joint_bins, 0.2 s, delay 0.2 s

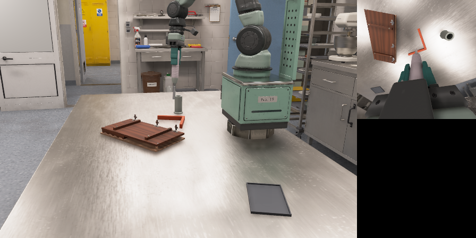R joints 40 13 4 129 11 40 -17, 292 -206 277, 6 12 -99, -46 -88 -14, 32. Camera 513 1210 443, -16 -94 -29, -99 16 0

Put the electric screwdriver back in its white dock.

134 136 117 115 118 131 130 0
